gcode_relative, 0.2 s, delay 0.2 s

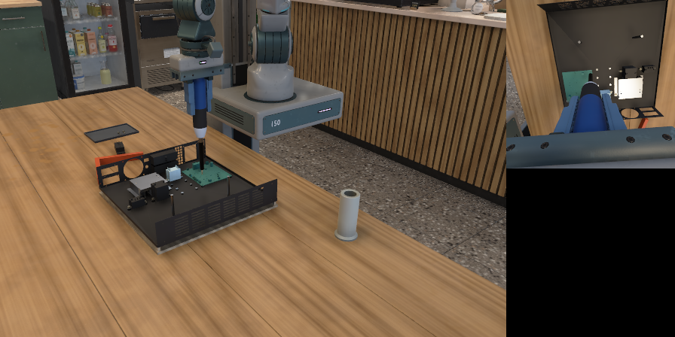R 272 -376 979, 0 -1 -100, 2 -100 1, 32. Base. Camera 1146 -868 1304, -72 54 -43, 59 80 0

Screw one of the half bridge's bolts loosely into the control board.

G91 G1 X0.0 Y0.0 Z0.0 A0.0 B0.0 C0.0 S0.0
